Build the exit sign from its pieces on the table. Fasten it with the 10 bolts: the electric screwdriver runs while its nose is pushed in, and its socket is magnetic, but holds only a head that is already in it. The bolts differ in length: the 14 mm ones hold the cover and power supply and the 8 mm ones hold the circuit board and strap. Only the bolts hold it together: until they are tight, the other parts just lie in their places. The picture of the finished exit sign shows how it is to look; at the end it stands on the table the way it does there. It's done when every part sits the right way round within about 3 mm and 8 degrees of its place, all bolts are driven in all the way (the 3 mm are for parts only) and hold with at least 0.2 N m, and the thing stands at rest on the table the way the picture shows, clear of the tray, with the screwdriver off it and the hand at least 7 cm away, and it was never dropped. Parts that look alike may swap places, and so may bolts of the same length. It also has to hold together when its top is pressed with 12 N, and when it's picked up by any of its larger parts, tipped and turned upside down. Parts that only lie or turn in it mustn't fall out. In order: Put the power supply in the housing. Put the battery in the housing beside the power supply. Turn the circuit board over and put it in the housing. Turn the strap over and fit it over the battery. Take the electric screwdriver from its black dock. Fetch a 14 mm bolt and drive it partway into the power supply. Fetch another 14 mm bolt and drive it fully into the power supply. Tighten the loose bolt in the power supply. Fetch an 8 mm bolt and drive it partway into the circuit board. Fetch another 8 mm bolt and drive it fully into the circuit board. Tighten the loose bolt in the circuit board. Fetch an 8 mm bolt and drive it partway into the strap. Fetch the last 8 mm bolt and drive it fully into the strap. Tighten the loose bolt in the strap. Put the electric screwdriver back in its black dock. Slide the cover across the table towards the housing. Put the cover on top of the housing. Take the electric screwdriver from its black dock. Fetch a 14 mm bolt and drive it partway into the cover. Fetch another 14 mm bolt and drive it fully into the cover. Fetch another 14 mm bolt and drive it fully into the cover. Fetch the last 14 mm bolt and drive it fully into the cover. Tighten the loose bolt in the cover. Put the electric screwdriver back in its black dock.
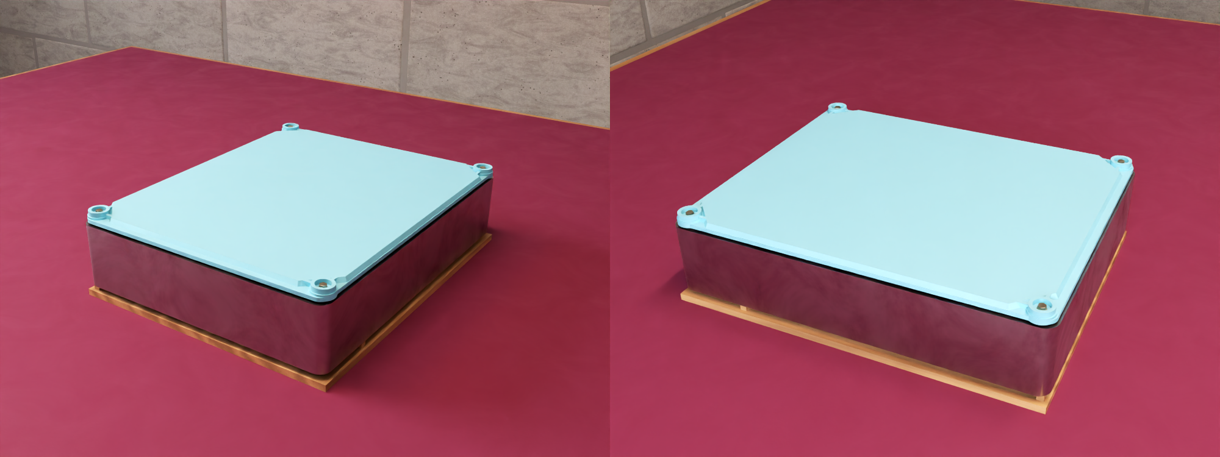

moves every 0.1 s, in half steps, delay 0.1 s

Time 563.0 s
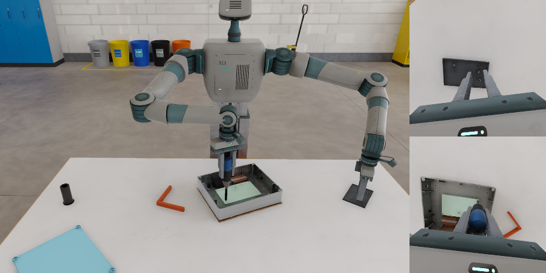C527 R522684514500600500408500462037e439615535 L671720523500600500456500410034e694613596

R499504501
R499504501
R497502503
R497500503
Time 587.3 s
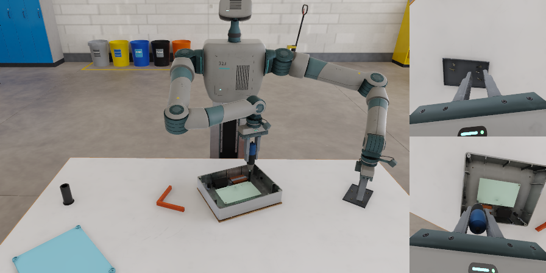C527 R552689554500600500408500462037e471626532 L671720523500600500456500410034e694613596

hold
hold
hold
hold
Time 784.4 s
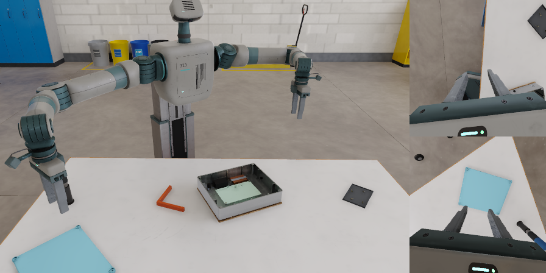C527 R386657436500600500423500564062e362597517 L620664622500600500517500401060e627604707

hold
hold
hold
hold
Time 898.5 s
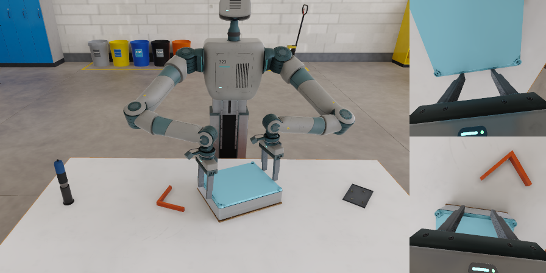C527 R499708518495600498462500592078e426632557 L575708550506600503462499592078e653646569

hold
hold
R531500514
R530500515
R531502517 L472494492
L472496492
R531504517
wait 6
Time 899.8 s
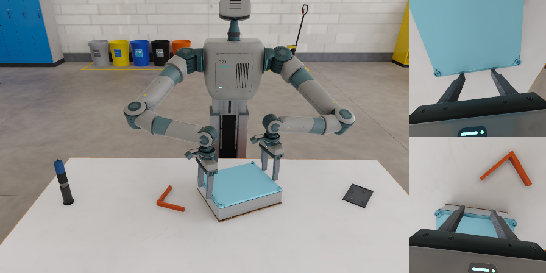C527 R499708518496600498462500592078e426632557 L575708550505600503462499592078e653647569

R533504515 L472498492
R531504514
R528504514 L476498493
R524504513 L477498495
R520504511 L482498496
R517504511 L486496497
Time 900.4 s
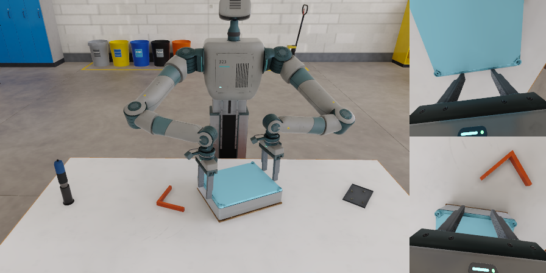C527 R499708518496600498462500592078e426632557 L575708550505600503462499592078e653647569

R514502508 L489496497
R511502508 L490496499
hold
R510502507 L492496500
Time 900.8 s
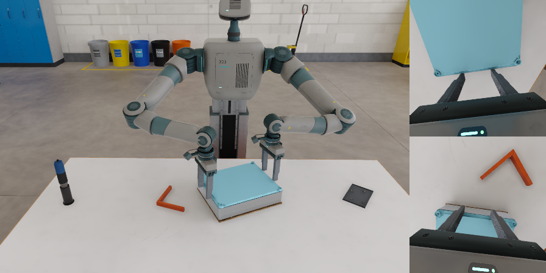C527 R499708518498600499461500592078e425632558 L575708550503600502462499592078e654647570

hold
hold
hold
hold
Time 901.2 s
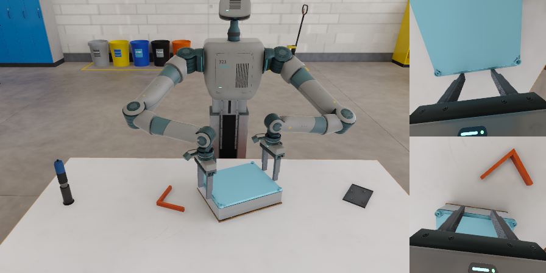C527 R499708518499600499461500592078e425632558 L575708550502600501462500592078e655647571

hold
hold
hold
hold
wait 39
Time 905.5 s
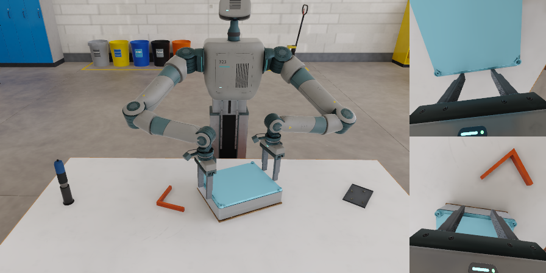C527 R499708518499600499461500592078e425632558 L575708550502600501462500592078e655647571

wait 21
L491496497
hold
hold
L492496500
hold
R511500508
hold
hold
hold
hold
R511500506 L493498499
hold
hold
hold
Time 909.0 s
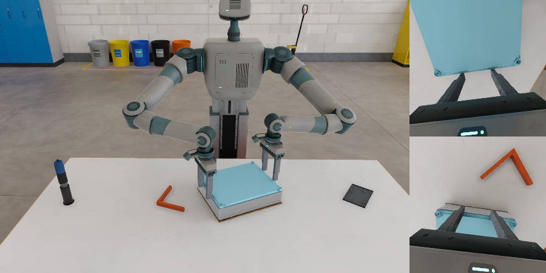C527 R499708518499600499461500592078e425632558 L575708550502600501462500592078e655647571

hold
hold
hold
hold
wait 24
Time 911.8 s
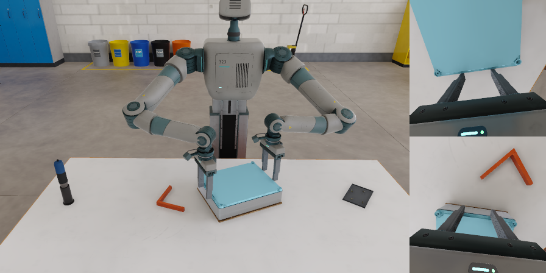C527 R499708518499600499461500592078e425632558 L575708550502600501462500592078e655647571

hold
hold
hold
hold
hold
hold
hold
hold
hold
hold
hold
hold
hold
hold
hold
hold
hold
hold
hold
hold
hold
hold
hold
hold
hold
hold
hold
hold
hold
hold
hold
hold
hold
hold
hold
hold
hold
R510500507 L491496497
hold
hold
R511500506
L493496499
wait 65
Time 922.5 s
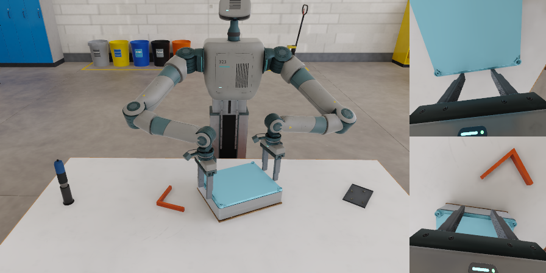C527 R499708518499600499461500592078e425632558 L575708550502600501462500592078e655647571

hold
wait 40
L493496499
R507502504 L496496499
R504500504 L499496501
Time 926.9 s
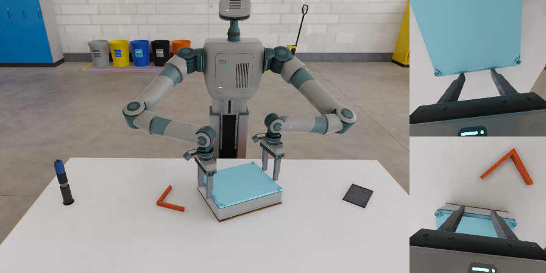C527 R499708518499600499461500592078e425632558 L575708550502600501462500592078e655647571

R501498501 L501494501
R496480501 L504484504
R486456497500502497500 L510472504
R456440499499506499500 L524460504499490501500
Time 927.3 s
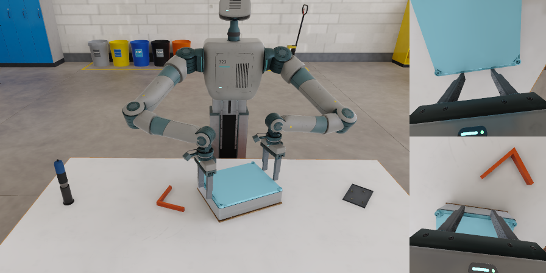C527 R499707518500600500461500592078e425632558 L575707550501600500462500592078e656646572

R422442502500510500500e439458524 L540456500499480501500
R397452508500514500500 L558464493499468501500
R383460508500514500512 L573480488500464500540
R377468511501516499500 L583492484500460500540
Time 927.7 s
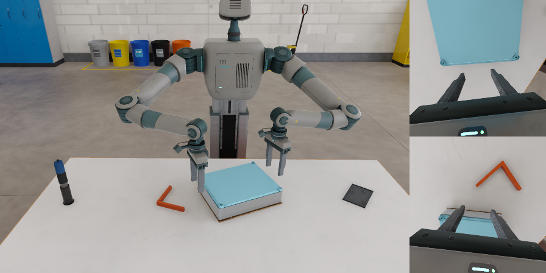C527 R489698517500600499466501594078e416626562 L581700550500600500453500588078e662642574

R374468511501516499500 L588498482499460499538
R376468512500516500500 L588500482499460499500
R377466514500514500500 L585502482499460499500
R378468512501514501500 L585504482500460500500e550472546
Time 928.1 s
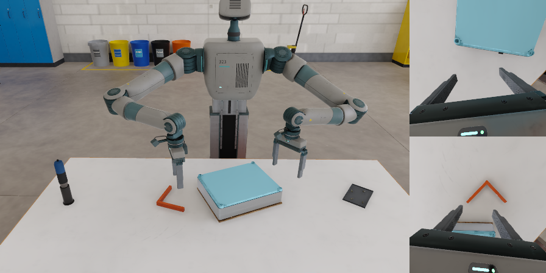C527 R470694519501600499474501596090e401621573 L594700547500600500436501577128e672638582

R378466509501514501500 L586504481499460501500
R378466507500516500500 L588502480499460501500
R378468507500516500500 L589502481497460500500
R378468507500516500500e457466558 L588500482499460499500
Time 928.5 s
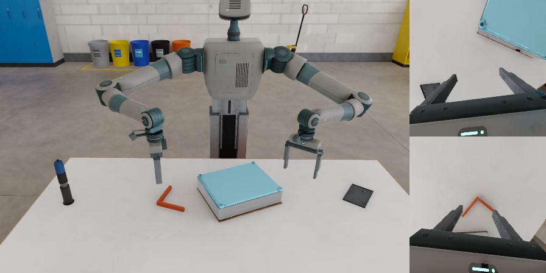C527 R447688520501600499483501599090e390616584 L610701543500600499418500558128e681634591

R378468507500516500500 L589496481499460499500
R380468508500516500500 L590496482500460500500
R380470508500514500500 L589498484500458500500
R380470508500514500500 L589500484499460499500
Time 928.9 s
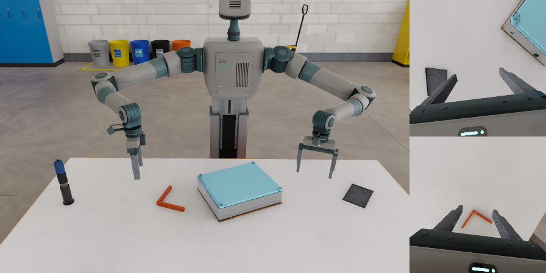C527 R427682521502600499492501600090e383610595 L625700540501600499407501537128e687629598

R378468509499514501500 L588502482499460499500
R378468509499516501500 L586502481497460500500
R376468509500516500500 L585502482499460501500
R374468511501516501500 L586500484500460500500
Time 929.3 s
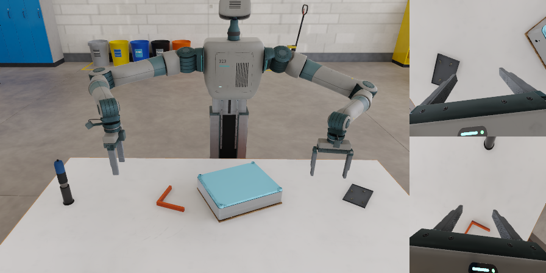C527 R406677522502600499501501600090e378606603 L639701537501600499401501514128e691625605

R373466512501516501500 L585500482499460499500
R376468512499516501500 L586500484499460499500
R376468512499516501500 L588500482499460499500
R377468511499514501500 L588500485500460500500
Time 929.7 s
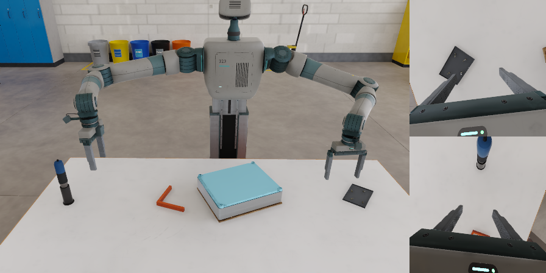C527 R385672523502600499510500599090e376604608 L654701534501600499401501490128e693622609

R378468507500514500500 L589500487500460500500
R377468505501514501500 L579502488497464500500
R378468507500516503500 L569502490497468500500
R388470508500514503500 L551504491499476499500
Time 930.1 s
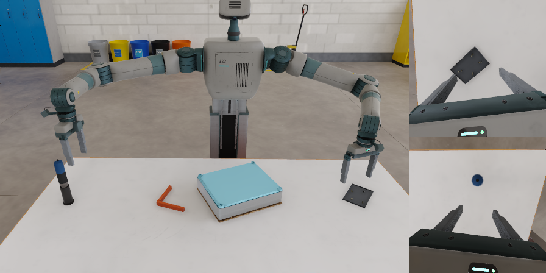C527 R364667524503600499518500598090e375602609 L668702531501600499406500467128e695620611

R401476509499512501500 L534506494499484499500
R431490508499508501500 L517510497
R459504505500506503500 L508510500500496500500
R484510502 L503510503
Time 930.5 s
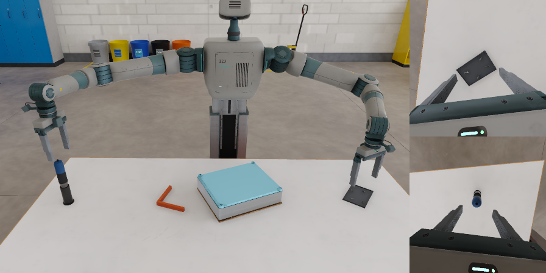C527 R347663525503600499526500597090e377601605 L675703529501600499410500457128e695620612

R497510503
L500504503
R503502503
hold
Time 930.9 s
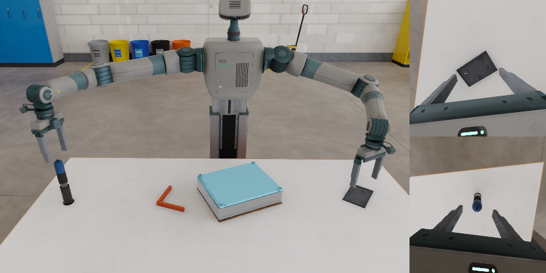C527 R345665525502600499527500596090e377602604 L675704529501600499410500456128e695621612

hold
hold
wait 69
R500498503500500500466 L501498501500500500460
R500516500 L497500500500488497460
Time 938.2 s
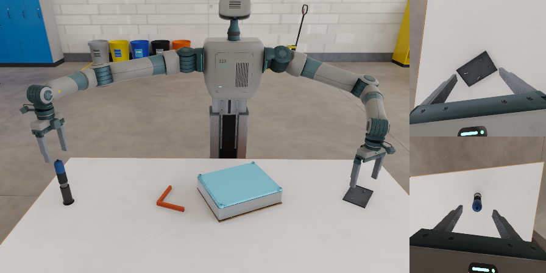C527 R345665525501600499527500596090e377602604 L675704529501600499410500456128e695621612

R501544499e504510490 L493504499500472497460
R500576497 L489508497501452496460e491510480
R499598499 L486512497503438494460
R499604501 L484512496503428491460
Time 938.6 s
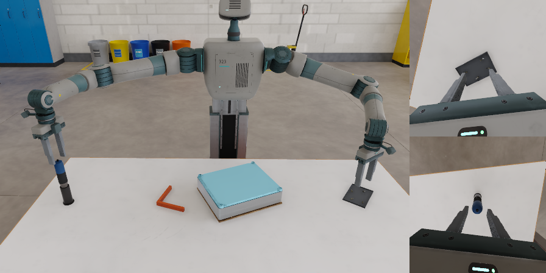C527 R345672525501600499527500596056e378603603 L674705529503600500417502444054e694622611

R500598503 L484514496501424490464
R503576503 L486512494500422489500
R501552504 L486512494499420490500
R501530504 L486512494497420489500
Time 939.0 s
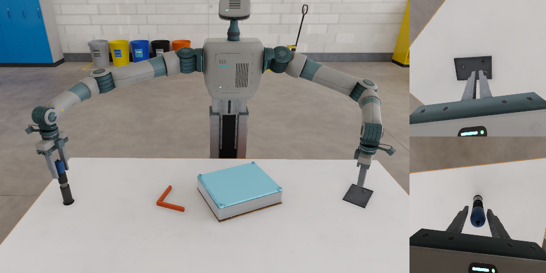C527 R345688524502600500527500596056e379609601 L672707528507600503448507415009e692625606

R501516501 L484512496497420489500
L483512494496422487500
L483514494496422487500
L484514496494422486500e476526470
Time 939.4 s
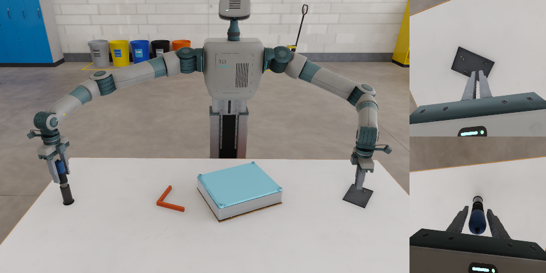C527 R345693524501600499527500596056e379611601 L669710527512599507493507401009e689630603

L487514496494422486500
L491520497494432486500
L499528499494444489500
L501532501496464493500
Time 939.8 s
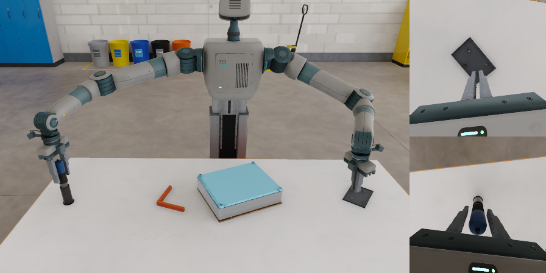C527 R345693524501600499527500596056e379611601 L667712525516598510537504407009e685634599

L504530501
L503524503499494499500
L501516504
hold
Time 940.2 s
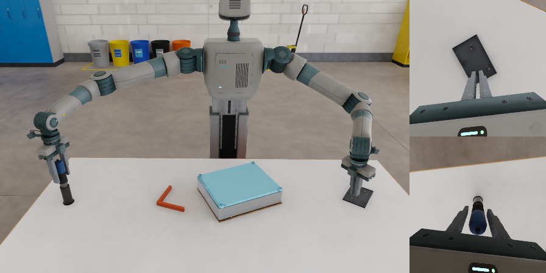C527 R345693524501600499527500596056e379611601 L667718525518598511551501414009e683637598

hold
L501500501500500500500
hold
hold
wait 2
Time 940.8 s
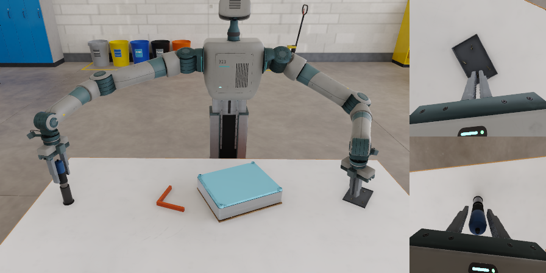C527 R345693524501600499527500596056e379611601 L667719526518598511551501414009e683638598

R501498501500500500460
R501498501500500500460
R501496501500500500460
R501496501
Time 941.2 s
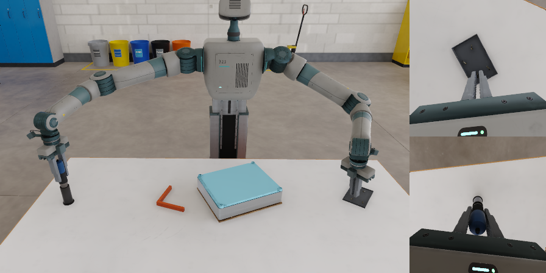C527 R345693524502600500527500596037e380611601 L667719526518598511551501414009e683638598

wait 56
L500500503
L500504503
L501508504
L503512506
L503514506499500501500
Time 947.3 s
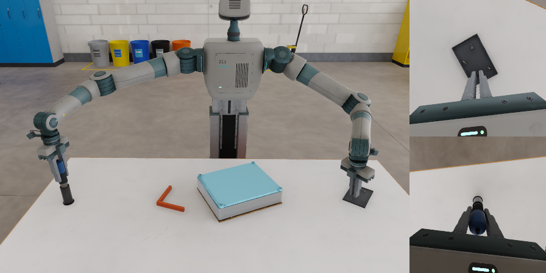C527 R345693524502600500527500596037e380611601 L667719526518598511551501414009e683638598

L504514504
L504512504
L503510503
L501508504
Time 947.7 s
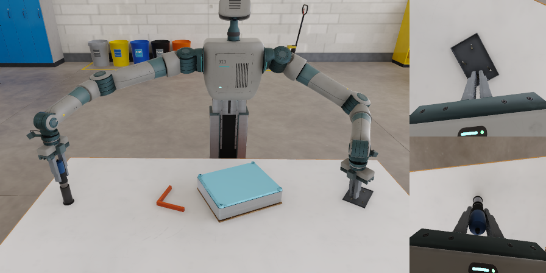C527 R345693524502600500527500596037e380611601 L667722526517598511551501414009e683639599

L500506503
L500504503
L501504501
hold
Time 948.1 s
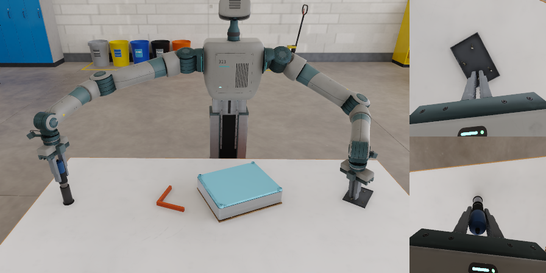C527 R345693524502600500527500596037e380611601 L667723527517598511551501414009e682639599

L501502501
L501502501
L501502501
L503502503
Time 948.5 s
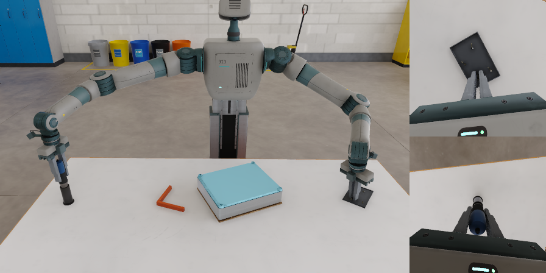C527 R345693524502600500527500596037e380611601 L667724527517598511551501414009e682640599

L503502503
L503502503
L503502503
L503504503
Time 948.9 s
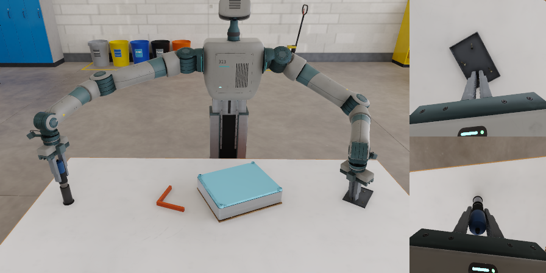C527 R345693524502600500527500596037e380611601 L668724527517598511551500414009e682640599

hold
L501500501
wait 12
L501500501500500500497
hold
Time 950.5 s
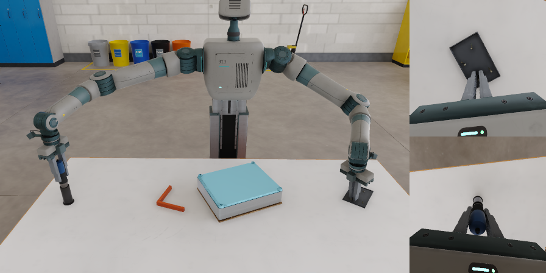C527 R345693524502600500527500596037e380611601 L668724527517598511551501414006e682640599

L501500501500500500497
hold
hold
L501500501500500500506
hold
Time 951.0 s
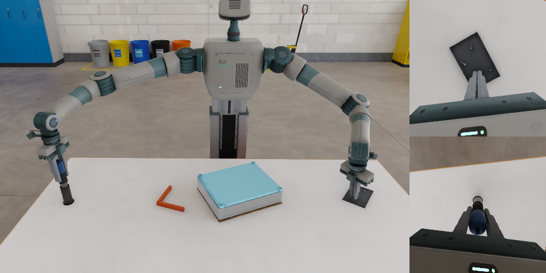C527 R345693524502600500527500596037e380611601 L668724527517598511551501414001e682640599

hold
hold
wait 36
R501486501 L501494501
R500460503 L503486503
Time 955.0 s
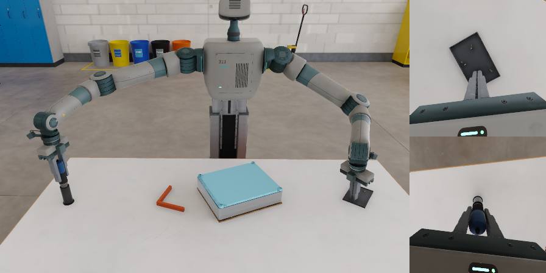C527 R345693524502600500527500596037e380611601 L668724527517598511551501414002e682640599

R500428503 L499474501500500503500
R500396506 L492466500500502508500
R501380504501496499500 L476466496499504516500
R506372503500488497500 L460474489500508523500
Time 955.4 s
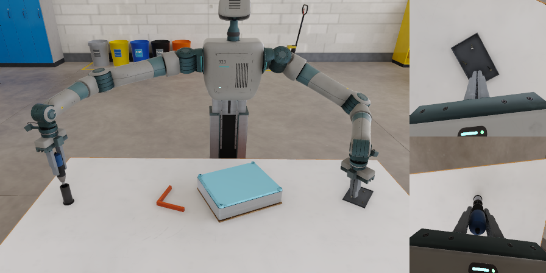C527 R344682525501600499527500596037e378607602 L667720526515598511551502414002e683639599

R525384497500478492500 L445482485502510527500
R558412493499468490500 L436488479502510530500
R592444487498462487500 L433492479499510530500
R617470484497460486500 L433492479499508530500
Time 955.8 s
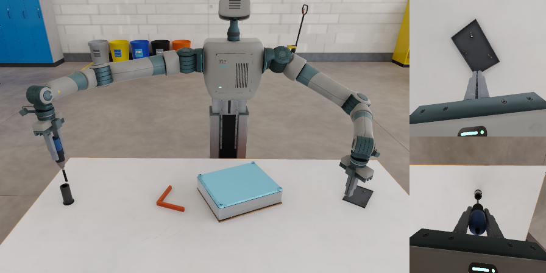C527 R350664524506600500514500599037e377601603 L657717523501599511545510411002e682638598

R629484481497460486500 L436492479497508528500
R633494482497460486500 L435492478497510528500
R634498481496462484500 L435490478497510528500
R633496479496462484500 L435490478496510530500
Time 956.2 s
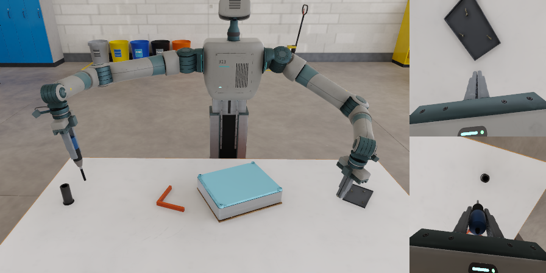C527 R370662520513599500490501600037e377601604 L646716519485598510538515409002e680641595

R631494481493462484500 L435490478496508530500
R630492482493462484500e511506477 L435492478496508530500
R631492484491462486500 L435492478496508530500
R634492483491462486500 L432490481495510528500
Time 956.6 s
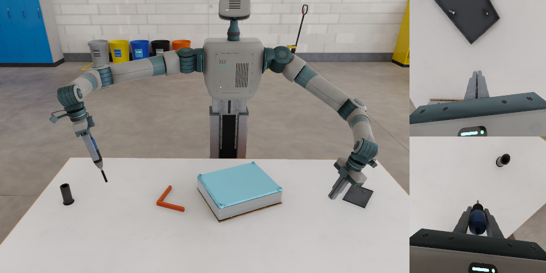C527 R392662517521598501469506595037e378603602 L635715515469595510530519407002e676643592

R636494482491462486500 L432490481495510528500
R631494481490462485500 L431490479493508527500
R630492479490462485500 L432488478493508530500
R629494481489462486500 L432488478492508528500e474522478
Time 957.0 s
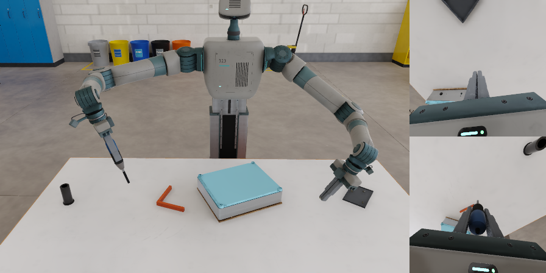C527 R414662514528596501450514585037e380605597 L623713511454589509522521405002e672646590

R630494482489464486500e527514453 L435486478492508528500
R630492482487464485500 L433486476492506528500
R630490479486464486500 L436484476492506528500
R630492479486464486500 L435484478492506528500
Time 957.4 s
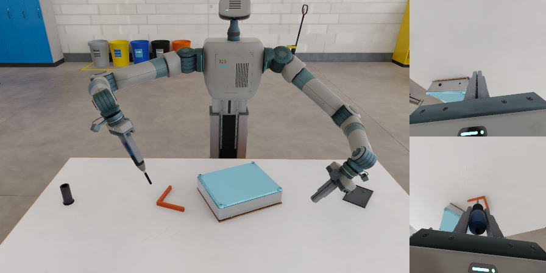C527 R435661510536593502434524571037e384607591 L612711507441580507514519403002e668650587

R629494481486464486500 L435484478492506528500
R627494482484464485500 L435486478490506530500
R627494482484466485500 L436486476490506530500
R627496482483466486500 L438486478489506528500
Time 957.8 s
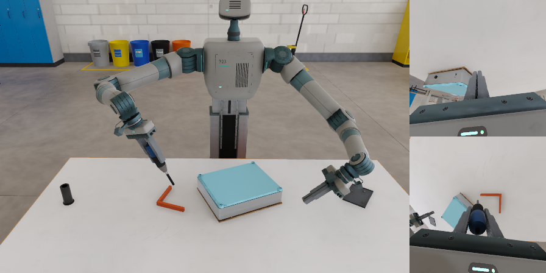C527 R457661506543590502423535553037e390611582 L601709502428570506508516402002e662654584

R624496482483466486500 L438482478489504528500
R624494482482466485500e552520444 L438482481490504527500
R626494484480466486500 L436482479489504528500
R626496484480468486500 L438484478487504527500
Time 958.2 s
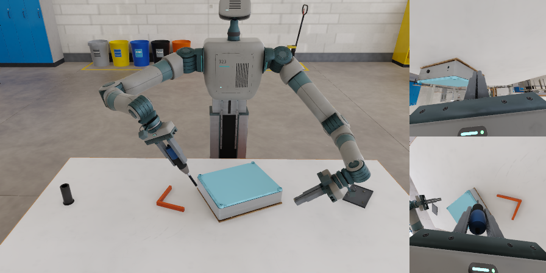C527 R478661503550587503418546533037e398615573 L591707498418557504502511401002e655658581

R624496482479468485500 L436484479487504527500
R624494482479468485500 L435484481487502527500
R624492482479468485500 L435486483489502526500
R623492481477468486500 L439486488492500523500
